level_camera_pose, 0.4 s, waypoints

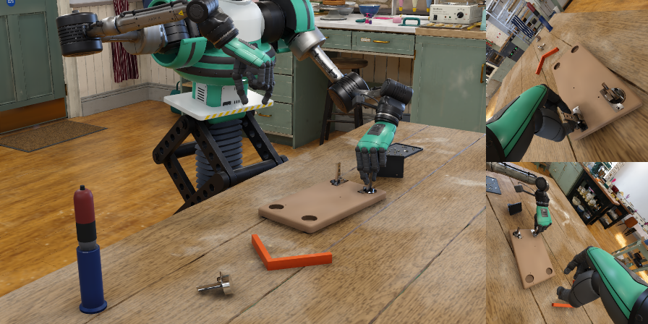R 22 307 1393, 1 100 1, 100 -1 -9, 15, tips 15 26 124, 15 69 126, 6 43 74, -10 40 66, -22 39 59. L 305 536 1523, 6 100 -5, 68 0 73, 3, tips 15 -34 124, 16 -60 125, 7 -44 66, -10 -42 58, -22 -41 53. Base. Camera 594, 0 31 95, 100 1 0
R506577598501600501600499491015t500500500i500500500m500500500r500500500l500500500 L576634631506600495568500573003t500500500i500500500m500500500r500500500l500500500 B500500500

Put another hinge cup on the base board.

L576635631506600495568500573002l501500500
